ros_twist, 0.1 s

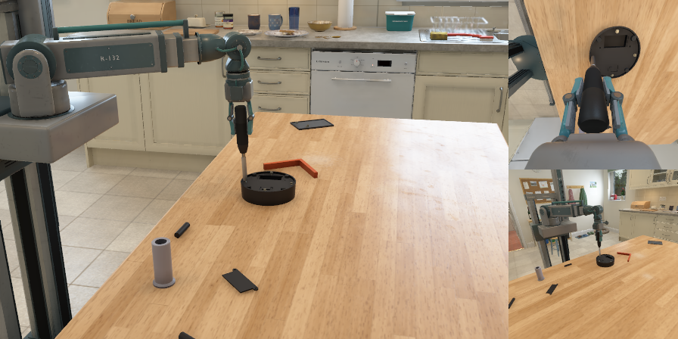R 510 237 197, 5 -1 -100, 99 10 5, 32. Base. Camera 945 -1278 674, -24 90 -36, 97 25 -2

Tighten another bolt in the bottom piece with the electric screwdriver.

twist: {linear: {x: 0.020, y: 0.001, z: -0.040}, angular: {x: 0.00, y: 0.09, z: 0.00}}
gripper: {position: 0.001}
cmd_vel: {linear: {x: 0.000, y: 0.000}, angular: {z: 0.00}}
